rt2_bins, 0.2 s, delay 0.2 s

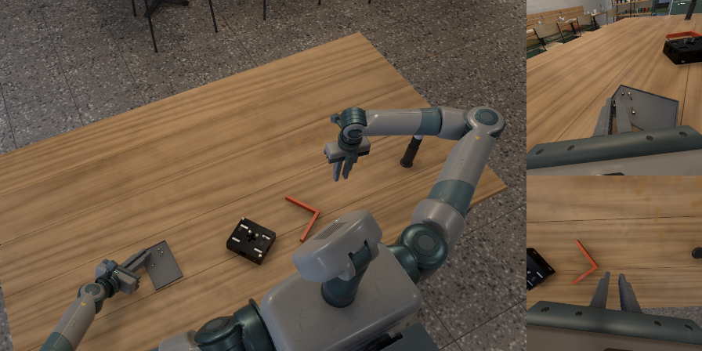R 473 -328 177, 0 0 -100, -17 -98 0, 21. L 569 335 23, 52 -67 -53, -79 -61 0, 8. Base. Camera -162 278 1403, 50 -26 -83, -45 -90 1

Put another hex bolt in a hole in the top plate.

0 128 128 128 128 128 128 213 121 107 141 114 147 116 255 128 128 128
